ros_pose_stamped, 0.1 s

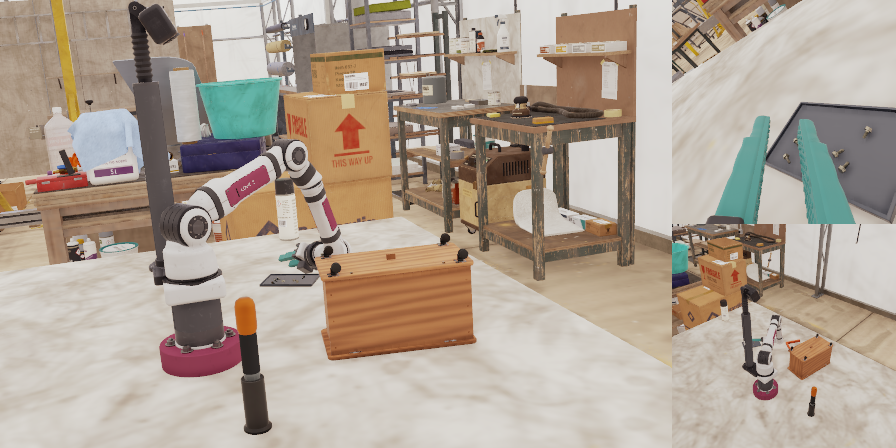R 271 423 69, -35 90 -28, 78 11 -62, 22. Camera -60 -1504 608, 23 95 -22, 96 -25 -8
pose: {position: {x: 0.2706, y: 0.4232, z: 0.0686}, orientation: {x: -0.649, y: -0.465, z: -0.150, w: 0.583}}
gripper: {position: 0.0220}

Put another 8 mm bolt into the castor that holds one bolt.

pose: {position: {x: 0.2696, y: 0.4216, z: 0.0725}, orientation: {x: -0.633, y: -0.522, z: -0.029, w: 0.572}}
